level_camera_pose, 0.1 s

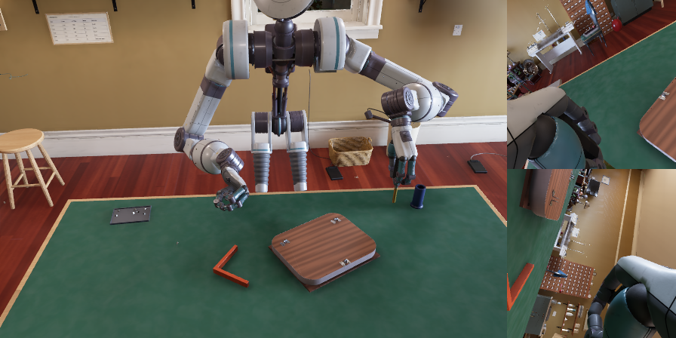R -130 865 1128, -53 18 -83, 79 -26 -56, 0, tips 24 51 132, 28 64 135, 9 55 79. L 463 796 1193, -1 100 0, -19 0 98, 22, tips 25 -37 153, 34 -78 154, 8 -80 154. Base. Camera 1795, -1 53 85, 100 3 0
R467716532447518417579474444000t500500500i500500500m500500500 L616699548499600500481500598022t500500500i500500500m500500500 B500500500

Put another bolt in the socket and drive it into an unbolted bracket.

Rt500502499i500497498 L628702550500600499470501595007t500474491i498513496m500513494
